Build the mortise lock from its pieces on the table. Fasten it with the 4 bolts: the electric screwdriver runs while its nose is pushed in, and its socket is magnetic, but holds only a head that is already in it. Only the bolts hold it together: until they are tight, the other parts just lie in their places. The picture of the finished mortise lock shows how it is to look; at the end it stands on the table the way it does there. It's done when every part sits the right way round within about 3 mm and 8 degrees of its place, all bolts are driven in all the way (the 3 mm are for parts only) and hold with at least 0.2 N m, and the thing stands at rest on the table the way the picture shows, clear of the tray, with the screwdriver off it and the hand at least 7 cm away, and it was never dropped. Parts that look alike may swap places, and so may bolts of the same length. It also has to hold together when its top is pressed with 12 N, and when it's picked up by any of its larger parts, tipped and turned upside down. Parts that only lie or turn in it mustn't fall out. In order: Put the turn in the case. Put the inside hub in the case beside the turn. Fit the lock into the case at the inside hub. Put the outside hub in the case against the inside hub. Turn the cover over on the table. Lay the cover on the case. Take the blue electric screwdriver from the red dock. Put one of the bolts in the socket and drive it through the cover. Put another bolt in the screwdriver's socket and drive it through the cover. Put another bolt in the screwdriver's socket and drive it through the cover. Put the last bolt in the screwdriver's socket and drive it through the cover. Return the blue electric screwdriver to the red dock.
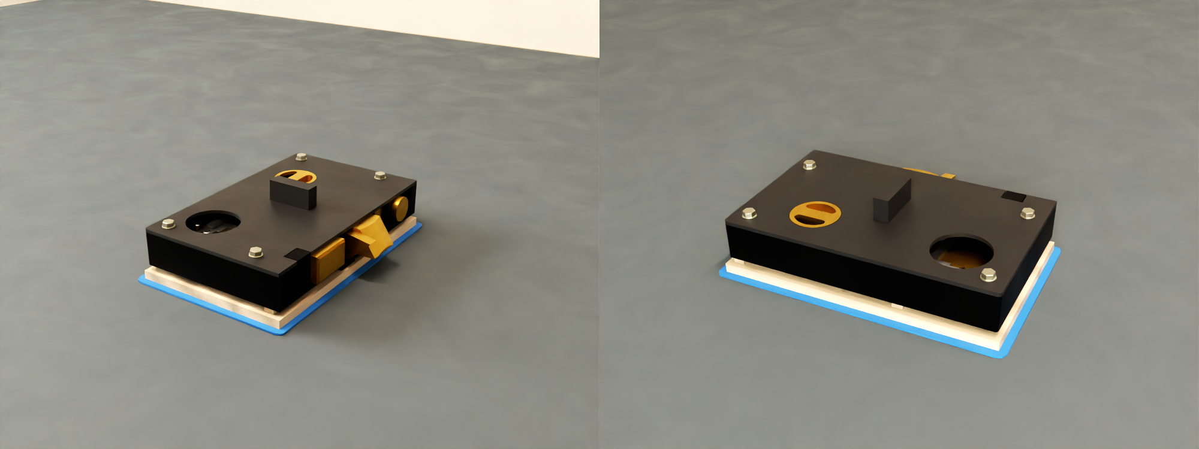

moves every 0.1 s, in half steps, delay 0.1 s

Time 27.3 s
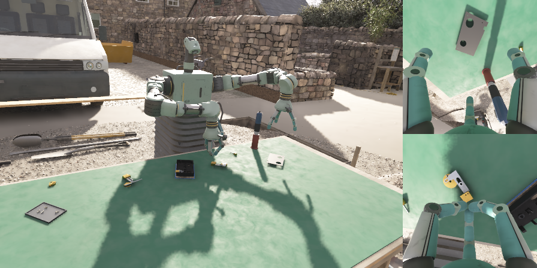C520 R523643567510600497402509481021t500479645i515508644m485508644e449579553 L617610604500600500413500450142t500582647i571459647m429459647e616551675

hold
hold
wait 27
R498500502
R500504502500498500500
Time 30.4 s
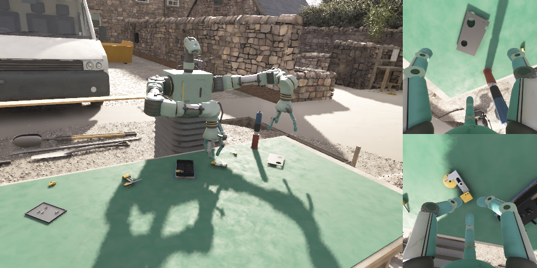C520 R523643567510599497402509481033t500475647i521512646m479512646e449579554 L617610604500600500413500450142t500582647i571459647m429459647e616551675

R505514503
R509526504500496500500
R509538504500494500500
R509544504
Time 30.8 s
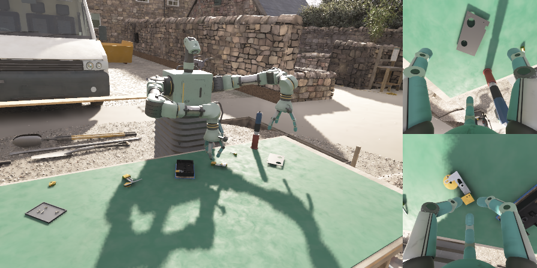C520 R525647568509600497403509479033t500475647i521512646m479512646e450581554 L617610604500600500413500450142t500582647i571459647m429459647e616551675

R506542501500496500500
R504536501
R500526502
R498516502
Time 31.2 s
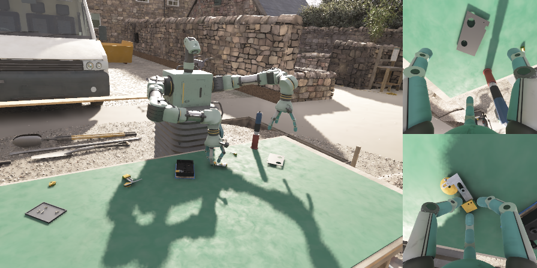C520 R526654568509600498403508477033t500475647i521512646m479512647e452585555 L617610604500600500413500450142t500582647i571459647m429459647e616551675

R498508502
hold
R498500500
Rt500502500i499500500m501499500
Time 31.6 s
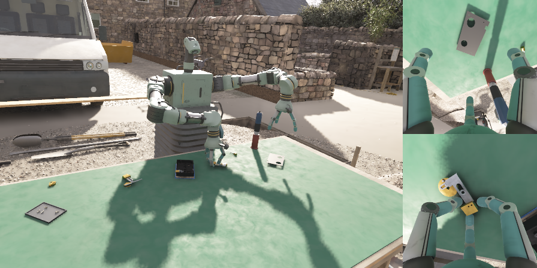C520 R526655568509600498403509477033t500475647i521512646m478512647e452586555 L617610604500600500413500450142t500582647i571459647m429459647e616551675

Rt500504499i496498499m504498499
Rt500511495i487493494m513493494
Rt500517492i479488488m522488488
Rt500518491i479488487m523486486
Ri482490489m522485486
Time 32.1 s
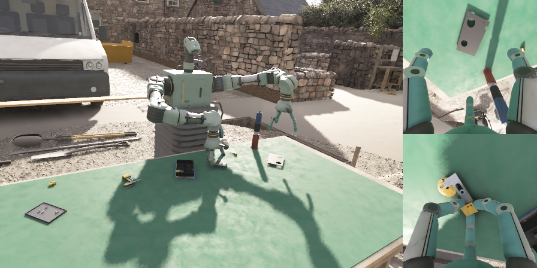C520 R526656568509600498403509477020t500481645i513508643m484511645e452587555 L617610604500600500413500450142t500582647i571459647m429459647e616551675

Rt500517491i484491490m520485486
Ri484491491
Rm520484486
Ri485491491
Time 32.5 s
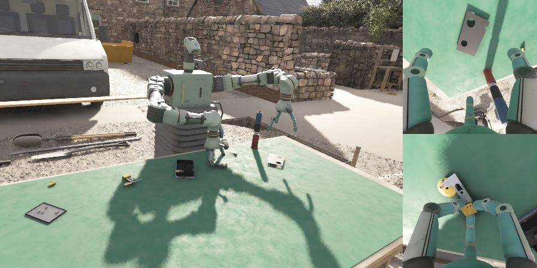C520 R526656568509600498403509478020t500481645i513507643m484511645e452586555 L617610604500600500413500450142t500582647i571459647m429459647e616551675

hold
Rm520483486
hold
Rm519483486
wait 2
Rm519482486
hold
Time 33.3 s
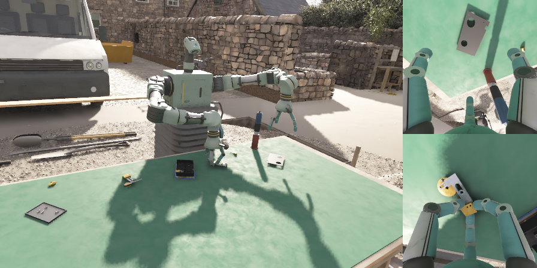C520 R526656568509600498403509477020t500481645i513507643m484510645e452586555 L617610604500600500413500450142t500582647i571459647m429459647e616551675

Rt500518491
hold
Rm519482486
hold
Ri486491492
Rm519481486
hold
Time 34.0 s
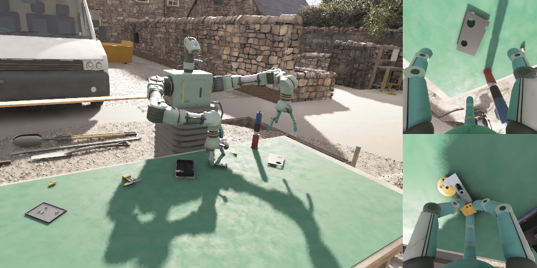C520 R526656568509600498403509477020t500480645i512507643m483510645e452586555 L617610604500600500413500450142t500582647i571459647m429459647e616551675

hold
Ri487492492
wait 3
Ri488492492
hold
Rm519481485
Ri488492493
hold
Ri489492493
